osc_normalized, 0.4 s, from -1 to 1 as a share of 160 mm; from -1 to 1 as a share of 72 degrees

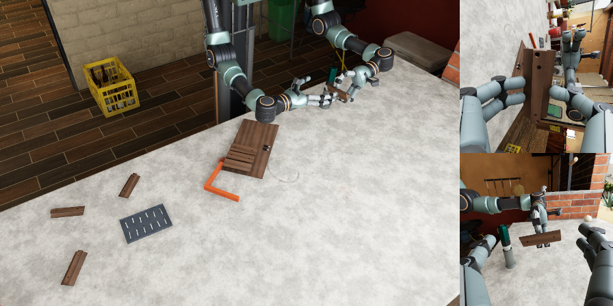R 539 -55 249, 1 100 0, 100 -1 0, 118, tips 0 -68 145, 12 67 147, -12 67 146. L 548 35 199, 0 -95 -30, -18 -30 94, 30, tips 0 25 130, 12 -22 131, -12 -22 131. Base. Camera 1256 -883 964, -60 38 -70, 53 85 0

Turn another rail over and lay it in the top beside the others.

[0.002, -0.002, -0.001, 0.000, 0.000, 0.000, -0.87, 0.000, 0.000, 0.000, 0.000, 0.000, 0.000, 0.000, 0.000, 0.000, -0.030, -0.199, 0.245, -0.193, 0.116, 0.017, 0.76, 0.000, 0.000, 0.000, 0.000, 0.000, 0.000, 0.000, 0.000, 0.000, 0.000, 0.000, 0.000]
